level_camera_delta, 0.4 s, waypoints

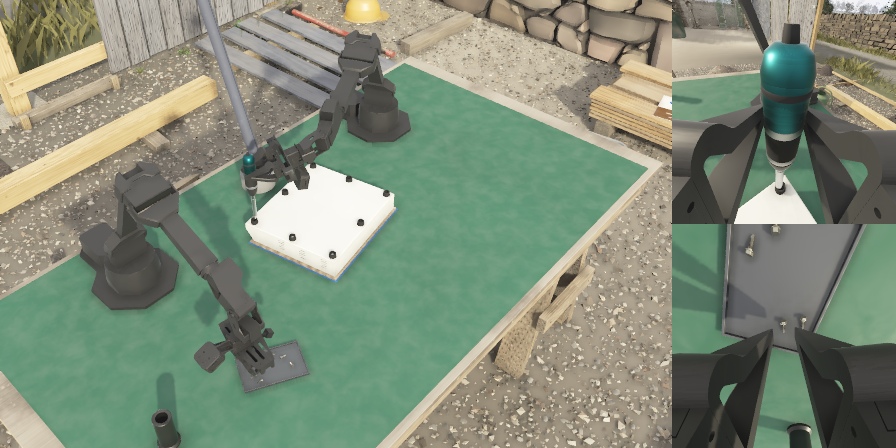R -199 1236 887, -1 100 0, 64 1 -77, 20. L -229 1044 1330, -90 23 -36, -37 0 93, 31. Camera 1271, -1 67 74, 100 1 0

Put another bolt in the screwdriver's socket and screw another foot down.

R501502500500500500490 L500504501500500500496
